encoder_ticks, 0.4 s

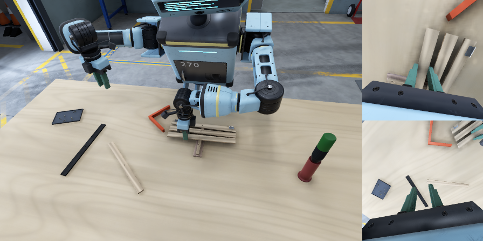R joints 135 66 -76 113 107 -112 72, 429 -341 282, 0 0 -100, 35 94 0, 30. L joints 111 13 -94 103 79 -86 2, 426 -11 30, 1 0 -100, -100 -2 -1, 25. Torso joints 351. Base. Camera 1049 168 767, -68 -21 -70, -23 97 -7
3580,2798,1185,3337,3262,777,2866,30,3311,2193,980,3215,2949,1065,2069,25,351,0,0,2048

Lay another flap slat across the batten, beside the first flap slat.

3580,2798,1185,3337,3262,777,2866,30,3308,2192,978,3217,2945,1067,2071,0,351,0,0,2048
